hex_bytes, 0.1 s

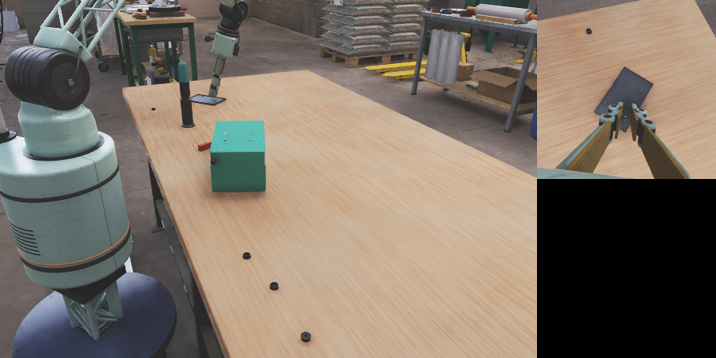R -231 494 1764, -28 96 2, 5 -1 100, 17. Base. Camera 538, 0 46 89, 100 0 0

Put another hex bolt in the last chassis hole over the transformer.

7FE800806800800800ECB800800800
